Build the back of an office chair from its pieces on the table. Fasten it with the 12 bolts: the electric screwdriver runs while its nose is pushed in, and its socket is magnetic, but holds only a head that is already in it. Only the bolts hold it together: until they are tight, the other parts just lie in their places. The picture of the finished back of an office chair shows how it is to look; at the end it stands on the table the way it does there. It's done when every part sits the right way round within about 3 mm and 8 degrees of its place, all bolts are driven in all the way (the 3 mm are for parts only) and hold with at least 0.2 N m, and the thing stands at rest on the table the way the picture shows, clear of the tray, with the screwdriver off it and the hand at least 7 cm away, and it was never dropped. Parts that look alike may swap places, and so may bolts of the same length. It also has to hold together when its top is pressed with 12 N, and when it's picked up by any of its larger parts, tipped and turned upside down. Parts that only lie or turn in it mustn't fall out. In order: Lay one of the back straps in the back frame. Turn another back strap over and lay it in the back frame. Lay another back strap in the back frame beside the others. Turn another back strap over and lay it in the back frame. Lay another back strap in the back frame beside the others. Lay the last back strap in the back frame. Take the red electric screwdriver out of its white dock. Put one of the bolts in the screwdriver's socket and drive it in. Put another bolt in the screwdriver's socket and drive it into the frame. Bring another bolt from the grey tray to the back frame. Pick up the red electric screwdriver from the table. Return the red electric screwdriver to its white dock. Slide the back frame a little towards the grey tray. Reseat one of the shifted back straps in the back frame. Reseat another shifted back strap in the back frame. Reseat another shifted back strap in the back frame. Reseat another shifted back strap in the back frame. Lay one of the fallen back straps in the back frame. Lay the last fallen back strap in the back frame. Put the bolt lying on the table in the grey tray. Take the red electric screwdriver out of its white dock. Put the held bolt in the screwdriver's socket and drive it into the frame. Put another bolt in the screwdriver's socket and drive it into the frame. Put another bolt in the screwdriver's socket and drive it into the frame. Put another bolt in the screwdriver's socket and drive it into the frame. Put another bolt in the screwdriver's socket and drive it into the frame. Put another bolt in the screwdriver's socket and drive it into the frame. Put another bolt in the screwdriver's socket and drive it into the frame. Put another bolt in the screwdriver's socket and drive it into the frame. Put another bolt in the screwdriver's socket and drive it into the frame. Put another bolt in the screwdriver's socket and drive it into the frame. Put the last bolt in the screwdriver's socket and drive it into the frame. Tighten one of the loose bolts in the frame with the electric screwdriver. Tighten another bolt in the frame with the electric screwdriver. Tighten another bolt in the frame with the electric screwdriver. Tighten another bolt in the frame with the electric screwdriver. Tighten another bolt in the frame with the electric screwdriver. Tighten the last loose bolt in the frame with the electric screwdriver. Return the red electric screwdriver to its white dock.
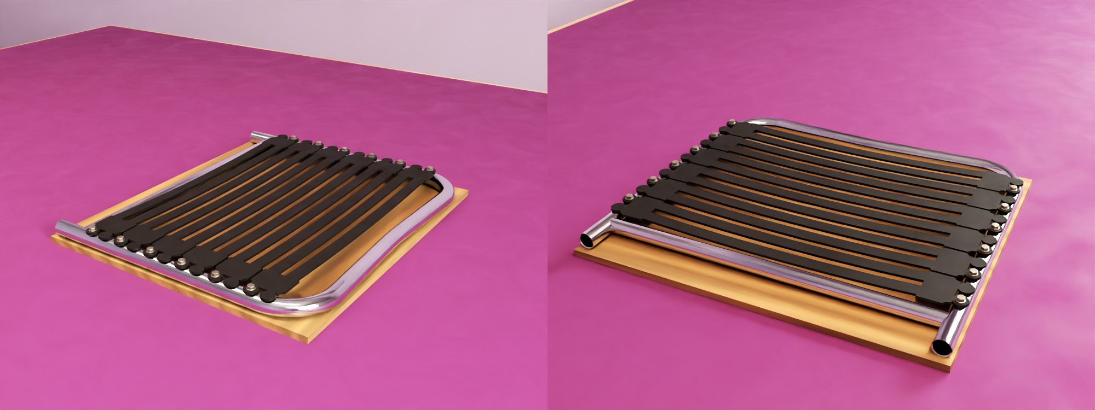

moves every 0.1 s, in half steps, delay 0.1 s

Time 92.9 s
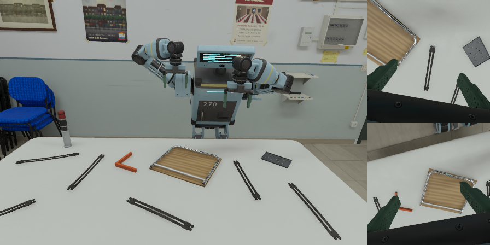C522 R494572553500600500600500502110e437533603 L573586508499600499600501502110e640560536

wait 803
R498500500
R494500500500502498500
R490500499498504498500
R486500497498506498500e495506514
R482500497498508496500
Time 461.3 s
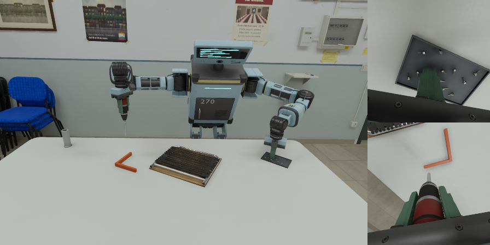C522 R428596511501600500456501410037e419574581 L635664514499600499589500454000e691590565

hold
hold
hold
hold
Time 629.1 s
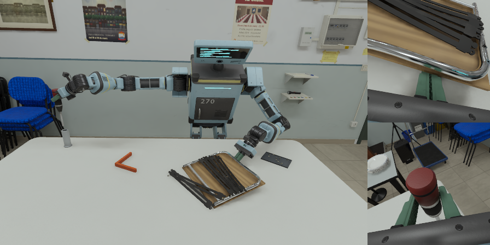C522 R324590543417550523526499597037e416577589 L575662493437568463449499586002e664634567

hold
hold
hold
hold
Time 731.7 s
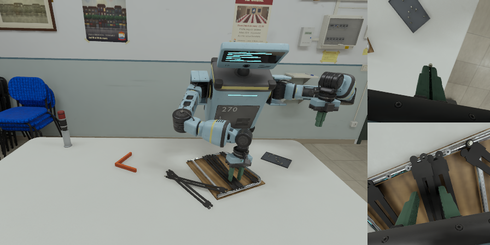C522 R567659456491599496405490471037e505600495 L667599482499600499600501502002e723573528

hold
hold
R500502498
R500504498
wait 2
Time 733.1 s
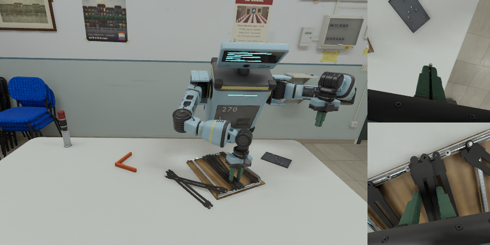C522 R567659456491599495405490471029e505600495 L667599482499600499600501502002e723573528

hold
R500504500502500500496
hold
hold
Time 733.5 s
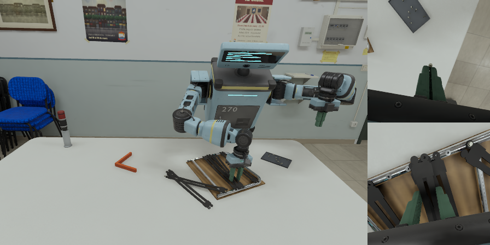C522 R567659456490599495405490471027e505600495 L667599482499600499600501502002e723573528

hold
hold
hold
R500502500500500500490
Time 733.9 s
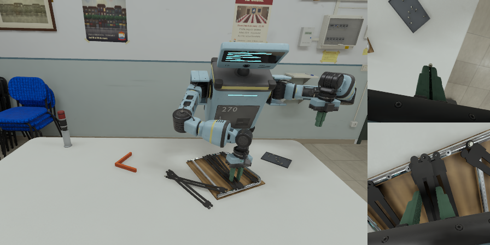C522 R567659456491599495405490471027e505600495 L667599482499600499600501502002e723573528

R500500500
R500494498
R500486498
R502478500500500498500
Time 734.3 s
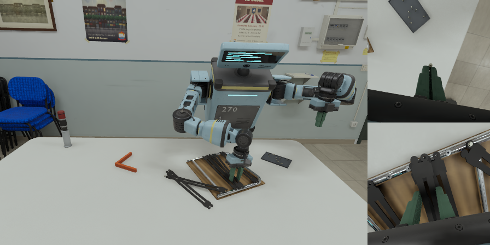C522 R567659456491599495405490471027e505600495 L667599482499600499600501502002e723573528

R510476499502498496500
R522476498505494492500
R538476497509490485500
R548478494510488479500
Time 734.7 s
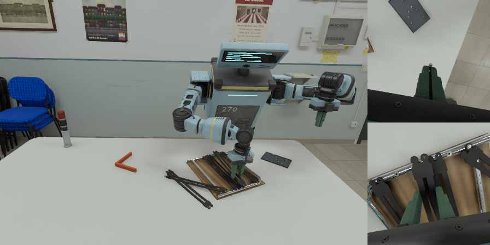C522 R570654455494600497405494469027e505598494 L667599482499600499600501502002e723573528

R552482494510488477500
R546486496508490479500
R536490499507492483500
R522494498505494490500
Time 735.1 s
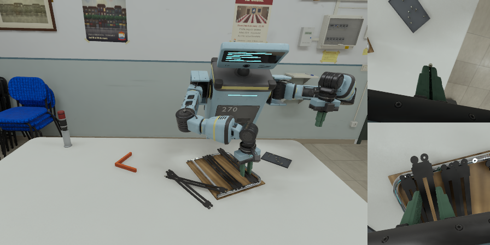C522 R580650454510599505409511461027e510599493 L667599482499600499600501502002e723573528

R510498499
hold
hold
R500500500
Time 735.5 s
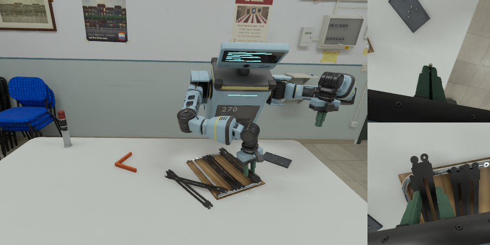C522 R583649454514599507410516459027e511599493 L667599482499600499600501502002e723573528

hold
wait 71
R498504504
R497508510498500502500
R491518519
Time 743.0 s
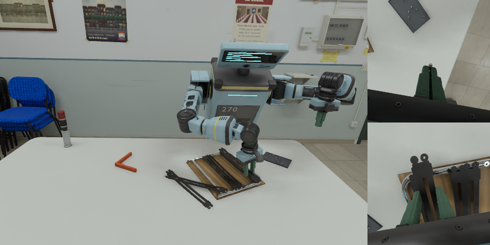C522 R583650455514599507410516459027e511600493 L667599482499600499600501502002e723573528

R486524525498500504500
R482528530498500504500
R484530529496500504500e477508510
R490528523
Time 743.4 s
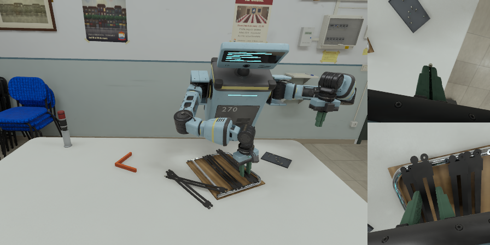C522 R580655460511599505410512458027e507602495 L667599482499600499600501502002e723573528

R495520514
R498514506
hold
R500502500
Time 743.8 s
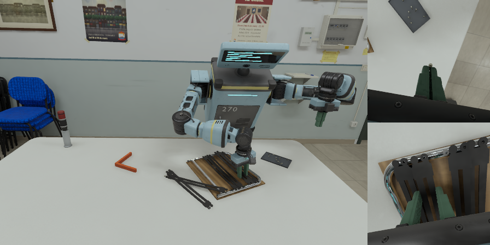C522 R579659463510599504410511458027e505604496 L667599482499600499600501502002e723573528

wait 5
R500502500
hold
R500502502
hold
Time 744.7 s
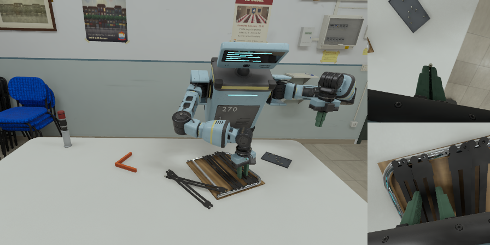C522 R579660463510599504410511458027e505604496 L667599482499600499600501502002e723573528

hold
R500502500
R500502500500500502515
R500502500500500502507
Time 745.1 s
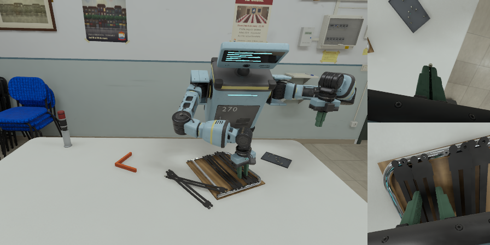C522 R579660463510599504410511458027e505604496 L667599482499600499600501502002e723573528

hold
hold
hold
hold
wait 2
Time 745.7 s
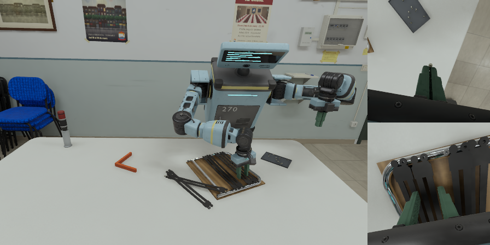C522 R579660463510599504410510458034e505604496 L667599482499600499600501502002e723573528

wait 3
R500498500
R500492500
R496484494
R489476485500500502500
R480470474498502504503
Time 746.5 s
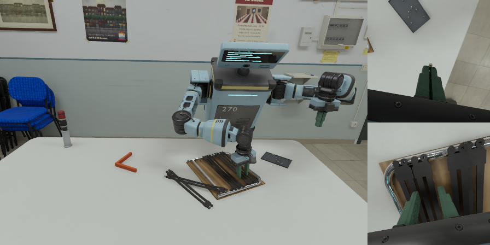C522 R578658462509599504410510458034e505603496 L667599482499600499600501502002e723573528

R471466460497504508500
R466466455497504510500
R466470455497504510500
R471478460
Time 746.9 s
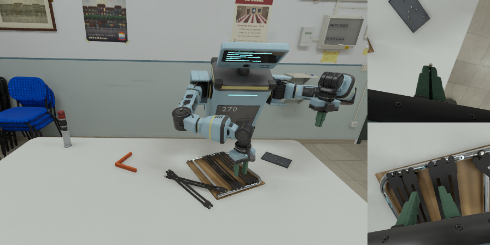C522 R572650454503600502408504460037e505598494 L667599482499600499600501502002e723573528

R480486474498502506500
R489492483
hold
hold
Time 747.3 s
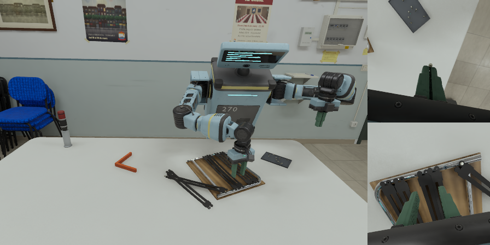C522 R568647448500600501408500462037e506594493 L667599482499600499600501502002e723573528

hold
hold
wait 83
R500502502
R498506506
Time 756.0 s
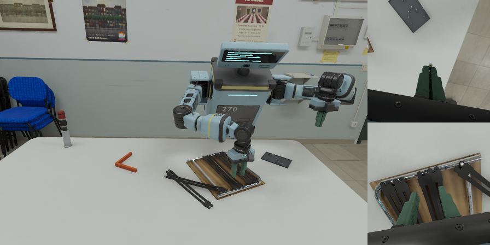C522 R568647448500600501408500462037e506594493 L667599482499600499600501502002e723573528

R495514510498498502500
R493520517496498504500
R494526523496498506500
R492532525498498506500
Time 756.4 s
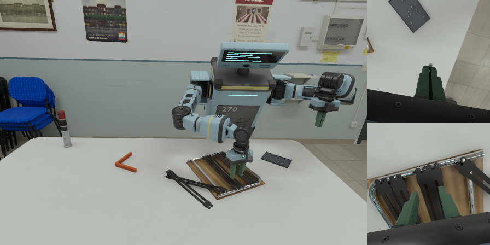C522 R567651451498600499408497461037e504596494 L667599482499600499600501502002e723573528

R492534525498498504500
R494532521498498504500
R497528514498498504500
R498522506
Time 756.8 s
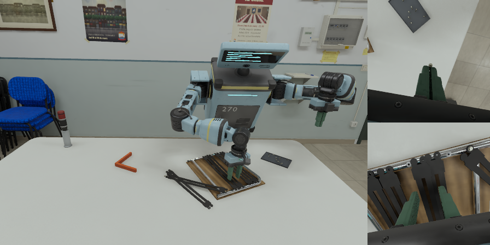C522 R566658456494600497409493459037e502599495 L667599482499600499600501502002e723573528

R500514504
R500508502
R500508502
hold
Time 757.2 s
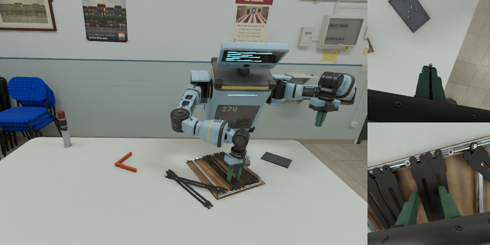C522 R566660457493600496409492459037e502600496 L667599482499600499600501502002e723572528

R500508502
hold
hold
hold
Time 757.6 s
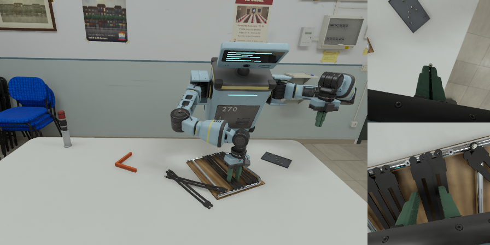C522 R566660457493600496409492459037e502600496 L667599482499600499600501502002e723573528

R500508502502500500496
hold
hold
R502508504502500498496
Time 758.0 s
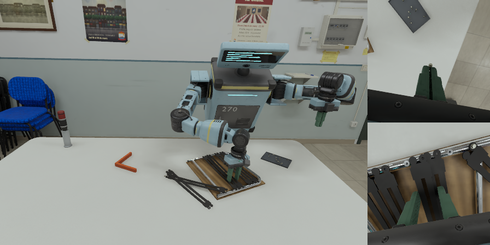C522 R565660457493600496409492459033e502600496 L667599482499600499600501502002e723573528

hold
R504508502502500498496
R502508502
R504508502502500498496
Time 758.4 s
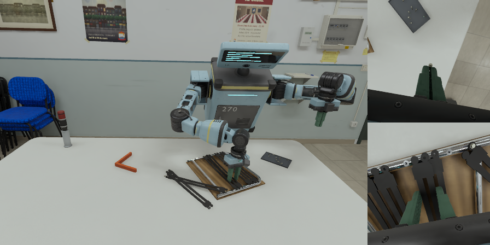C522 R565660457492600496409491460028e502600496 L667599482499600499600501502002e723573528

hold
hold
hold
hold
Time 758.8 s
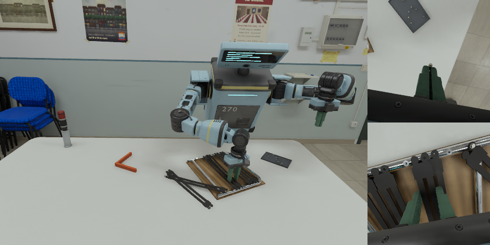C522 R565660457492600496409491460028e502600496 L667599482499600499600501502002e723573528

hold
hold
hold
R504508504502498498490
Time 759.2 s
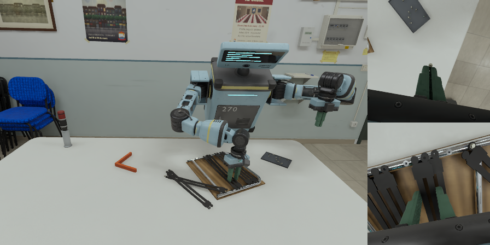C522 R565660457492600496409491460028e502600496 L667599482499600499600501502002e723573528

R504506504
R502504504
R504496504
R504490502
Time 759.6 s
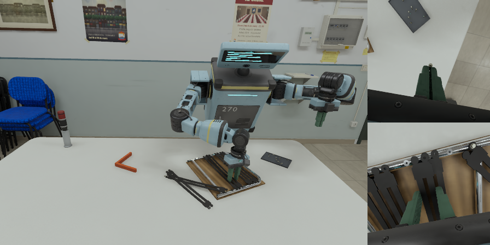C522 R565660457493600496409492459027e502600496 L667599482499600499600501502002e723573528

R504480498502500498500
R508476495504500496500
R515476491505500490500
R523474484507500483500
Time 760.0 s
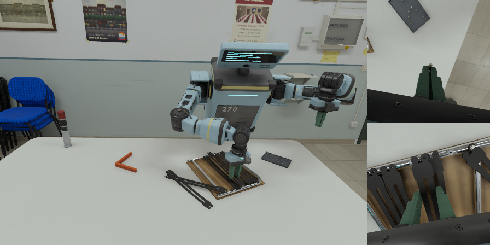C522 R567656456496600498409496459027e502599495 L667599482499600499600501502002e723573528

R529476482508500479500
R530478480508500479500
R527484482507500481500
R519488486505500488500
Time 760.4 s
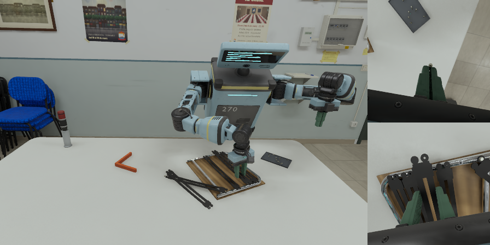C522 R573651452511599504410512459027e504599495 L667599482499600499600501502002e723573528

R509494491504500494500
hold
hold
hold
hold
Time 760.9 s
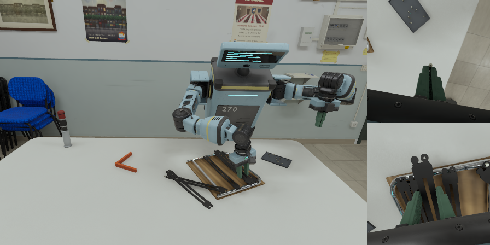C522 R575650451515599506410516459027e506599494 L667599482499600499600501502002e723573528

hold
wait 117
R500502502
R499506508
R495514514498498502500
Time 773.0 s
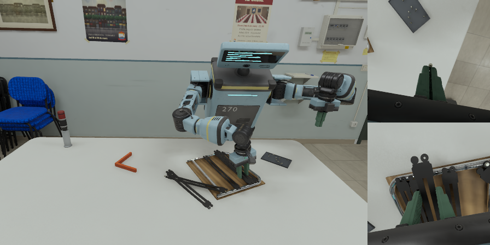C522 R575650451515599506410516459027e506599494 L667599482499600499600501502002e723573528

R490520521498498504500
R488526527500498504500
R488530529500498504500
R490530525500498504500
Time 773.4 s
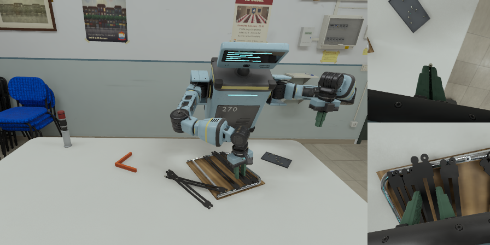C522 R573655456512599506410514458027e503601496 L667599482499600499600501502002e723573528

R493524519500500504500
R497516510
R498510504
R498506502
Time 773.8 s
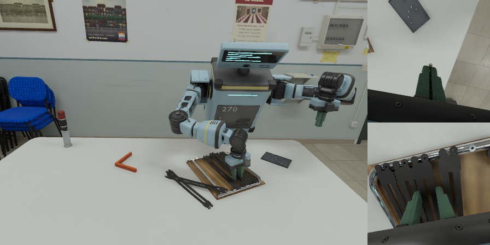C522 R572660460510599506410512457027e501603497 L667599482499600499600501502002e723573528

hold
hold
hold
hold
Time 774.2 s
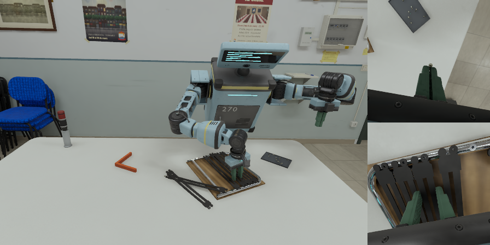C522 R571660460510599506410512457027e500604497 L667599482499600499600501502002e723573528

R500500500500498500515
R500500500500498500506
hold
hold
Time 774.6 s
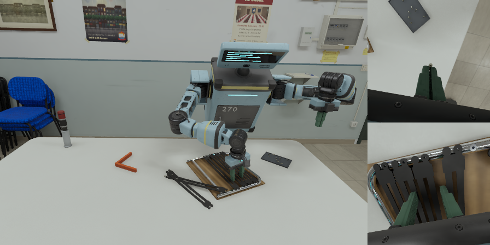C522 R571660460510599506411512457034e500604497 L667599482499600499600501502002e723573528

hold
hold
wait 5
R500496500
R498490498
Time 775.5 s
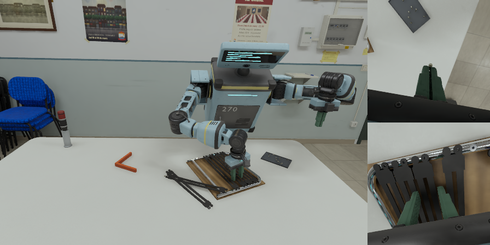C522 R571660460510599506411512457033e500604497 L667599482499600499600501502002e723573528

R495480492498502502500
R495474484498502504505
R492468473496500506500
R489468463497500508497
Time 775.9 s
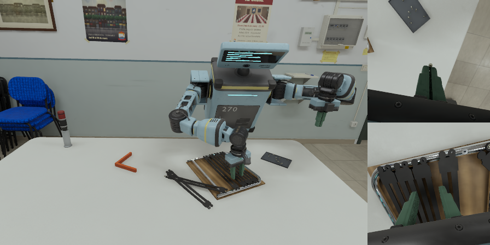C522 R570655457508600505410509457038e501602497 L667599482499600499600501502002e723573528

R485470459495500510500
R481478461495500510500
R485484469496500506500
R492492479498502504500
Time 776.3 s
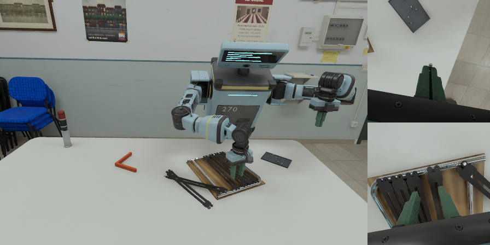C522 R567649449501600501410502457035e504596494 L667599482499600499600501502002e723573528

R497496488
hold
hold
hold
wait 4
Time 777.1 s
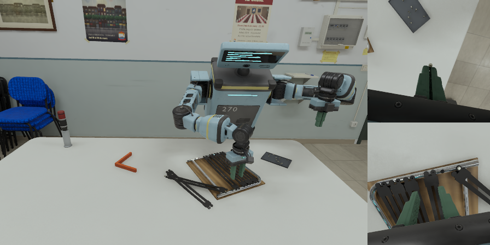C522 R567649447500600501409500458035e505595493 L667599482499600499600501502002e723573528

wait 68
R498502502
R494506506
R491514513
R487520517
R483526519
